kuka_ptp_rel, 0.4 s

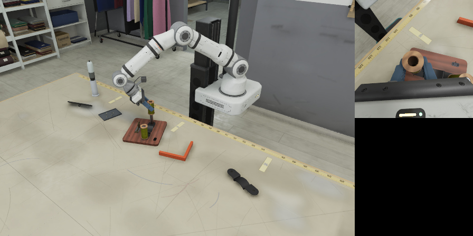R joints 119 52 74 9 94 11, -166 -471 123, 44 48 -76, 74 -68 0, 33. Torso joints 455. Base. Camera 692 -1303 844, -53 64 -55, 77 63 0

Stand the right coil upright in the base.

PTP_REL {A1 0.01, A2 1.39, A3 0.19, A4 -0.02, A5 -1.55, A6 -0.24}
GRIP(1.4)
